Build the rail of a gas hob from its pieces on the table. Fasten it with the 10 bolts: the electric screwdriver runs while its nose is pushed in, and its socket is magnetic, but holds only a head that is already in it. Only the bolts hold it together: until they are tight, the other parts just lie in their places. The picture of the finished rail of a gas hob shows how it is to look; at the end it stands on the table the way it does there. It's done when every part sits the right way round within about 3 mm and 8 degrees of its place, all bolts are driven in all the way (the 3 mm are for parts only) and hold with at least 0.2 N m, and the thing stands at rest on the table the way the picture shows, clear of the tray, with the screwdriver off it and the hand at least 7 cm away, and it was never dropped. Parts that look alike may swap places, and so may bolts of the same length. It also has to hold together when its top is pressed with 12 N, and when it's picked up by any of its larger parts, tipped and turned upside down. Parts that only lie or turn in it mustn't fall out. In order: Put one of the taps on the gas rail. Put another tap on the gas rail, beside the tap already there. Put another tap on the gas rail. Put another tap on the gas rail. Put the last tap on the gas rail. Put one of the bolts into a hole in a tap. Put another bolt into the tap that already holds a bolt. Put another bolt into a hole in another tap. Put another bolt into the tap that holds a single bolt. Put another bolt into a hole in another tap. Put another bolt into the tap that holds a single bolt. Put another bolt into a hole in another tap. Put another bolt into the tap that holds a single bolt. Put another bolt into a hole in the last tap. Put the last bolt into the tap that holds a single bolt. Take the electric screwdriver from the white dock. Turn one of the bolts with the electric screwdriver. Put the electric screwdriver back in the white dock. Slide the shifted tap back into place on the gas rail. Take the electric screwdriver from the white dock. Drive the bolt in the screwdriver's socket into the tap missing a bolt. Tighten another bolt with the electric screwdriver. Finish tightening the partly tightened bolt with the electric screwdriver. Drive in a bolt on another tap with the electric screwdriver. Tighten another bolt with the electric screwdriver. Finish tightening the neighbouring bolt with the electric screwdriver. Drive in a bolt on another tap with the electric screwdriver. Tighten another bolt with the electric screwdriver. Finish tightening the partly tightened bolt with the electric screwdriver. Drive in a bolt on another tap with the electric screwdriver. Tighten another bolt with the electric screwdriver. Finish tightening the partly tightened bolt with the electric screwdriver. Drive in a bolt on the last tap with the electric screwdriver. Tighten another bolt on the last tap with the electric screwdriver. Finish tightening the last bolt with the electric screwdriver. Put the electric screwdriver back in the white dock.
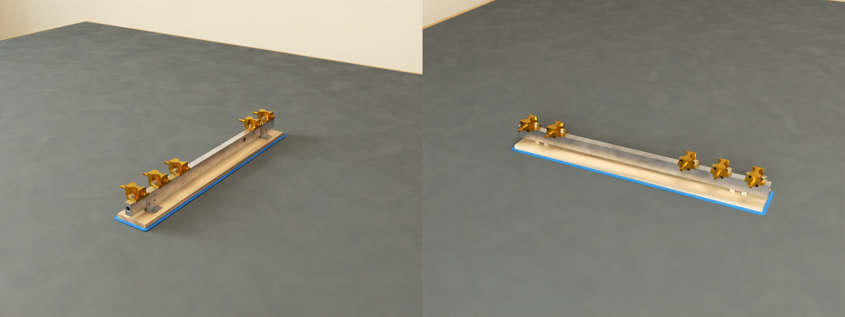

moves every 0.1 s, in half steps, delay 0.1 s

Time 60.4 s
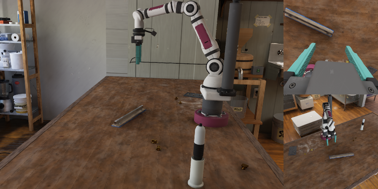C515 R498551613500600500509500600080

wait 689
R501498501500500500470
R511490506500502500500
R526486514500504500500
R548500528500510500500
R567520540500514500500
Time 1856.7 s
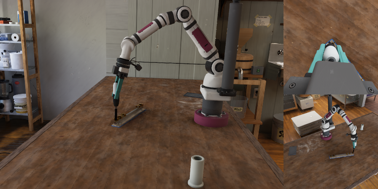C515 R472583546476597492461498592029

R500488500
R500486500
R500492500
hold
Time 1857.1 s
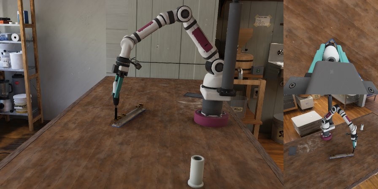C515 R472581546477597492461499592029

hold
hold
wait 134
R506486491
R513470481
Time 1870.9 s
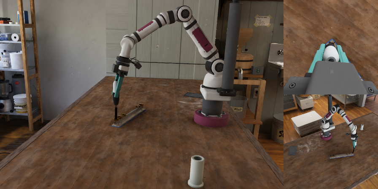C515 R472581545477597492461499592029

R526462459500494500500
R542462432500486500500
R551466413500482500500
R557470407499480499500
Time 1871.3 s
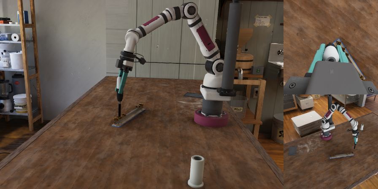C515 R478573535476597491456498590029

R561476406499480499500
R561478406499478499500
R561482406499478499500
R560484407497478497500
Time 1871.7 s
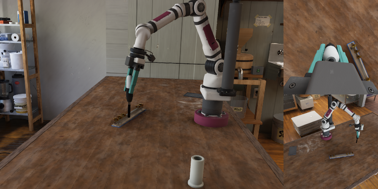C515 R490568515478597488443498582029

R561486406497476497500
R563488402499476499500
R563490402499478499500
R561492403499478499500
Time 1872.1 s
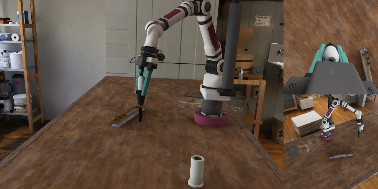C515 R503566495481597484431498572029

R561492403499476499500
R563492402497476497500
R561492400496476499500
R561494400497478500500
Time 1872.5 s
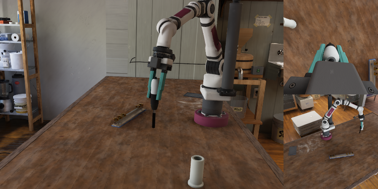C515 R515564475485597481420499560029

R563494402499478499500
R564494403499478499500
R565496404497478500500
R564498406497478500500
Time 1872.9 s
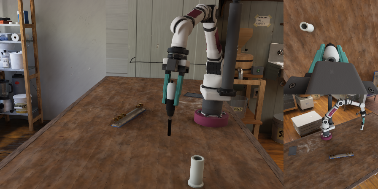C515 R528563455488597479412499547029

R560502407497480497500
R554504413497482497500
R547504423497486500500
R542504434497490500500
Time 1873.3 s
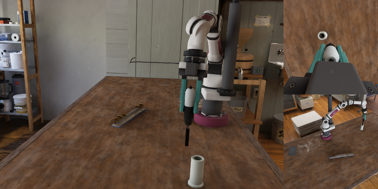C515 R540563436492597478406500535029

R531508452497494500500
R521510467497496500500
R511508480
hold
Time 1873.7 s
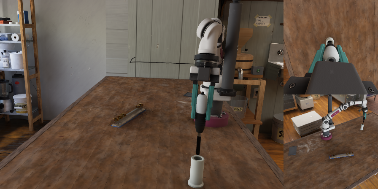C515 R546565427492597476405500531029

hold
hold
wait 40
R500512500
R500540500
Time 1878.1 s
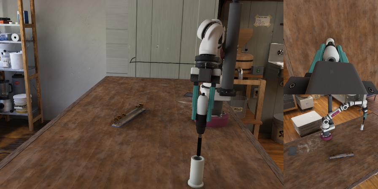C515 R546566427492597476405500531029

R499560501
R499562501
R499552501
R500542500
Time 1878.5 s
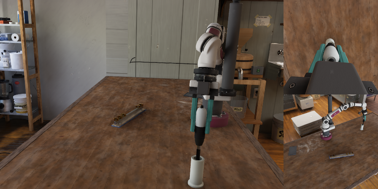C515 R546576427492597476405500531029

R501534501
R500524503
R500514503501500499500
hold
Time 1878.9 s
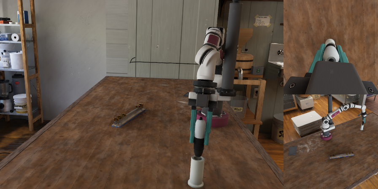C515 R546584427492597476405500531029

R500500500
hold
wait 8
R500500500
R500504500
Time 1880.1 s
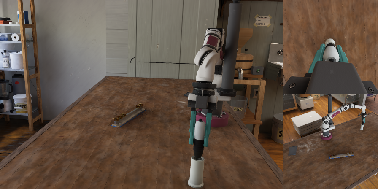C515 R546585427493597477405500531029

R500506500
R500508500
R500508500
R501508501
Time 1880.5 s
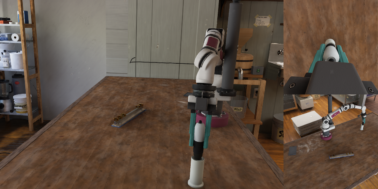C515 R546586427493597477405500531029

R501510501
R500498500
hold
hold
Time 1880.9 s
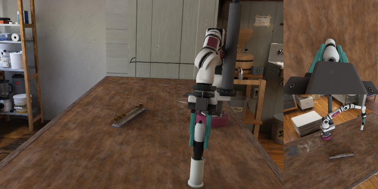C515 R546586427493597476405500531029

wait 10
R500500500500500500522
hold
hold
hold
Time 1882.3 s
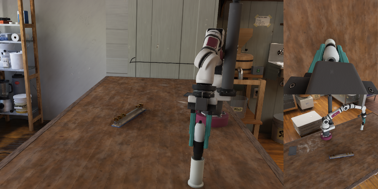C515 R546586427493597477405500531038

hold
R500488503
R501470507
R503454511
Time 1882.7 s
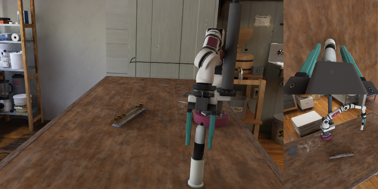C515 R546585427493597477405500531051

R504444516
R506438517
R504436516
R504432516
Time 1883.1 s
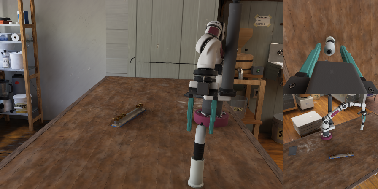C515 R547574430493597476405501531051

R506428517
R504446513
R503476506
hold
